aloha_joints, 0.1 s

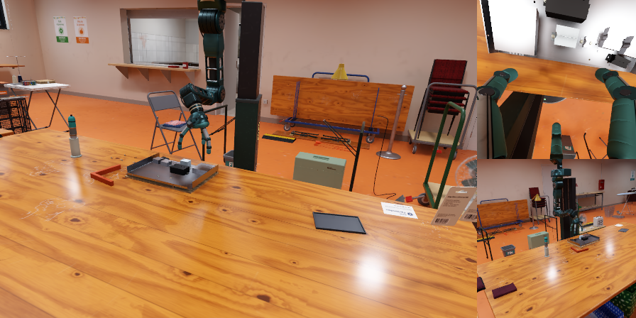R joints -75 -15 120 35 -87 116, 81 243 89, 3 0 -100, 80 -60 2, 138, tips 0 -77 152, 67 39 153, -66 38 153. Torso joints 753. Base. Camera -261 1491 494, 11 -94 -34, -99 -14 5
[-1.317, -0.262, 2.086, 0.616, -1.525, 2.018, 0.93, 0.000, -0.077, 0.152, 0.067, 0.039, 0.153, -0.066, 0.038, 0.153, 0.753, 0.000, 0.000, 0.000]

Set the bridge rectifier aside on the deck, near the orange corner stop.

[-1.306, -0.220, 2.079, 0.633, -1.694, 1.794, 0.80, 0.000, -0.069, 0.152, 0.057, 0.033, 0.153, -0.057, 0.032, 0.153, 0.753, 0.000, 0.000, 0.000]
